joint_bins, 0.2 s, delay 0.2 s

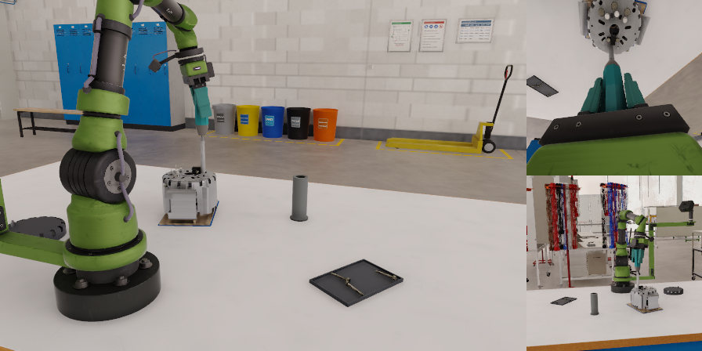R joints 9 11 21 91 -41 88 40, 415 26 272, 13 -16 -98, 78 63 0, 36. Camera -504 -452 383, 91 31 -26, 33 -94 1

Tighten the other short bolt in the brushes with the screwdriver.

128 128 128 128 128 128 128 70
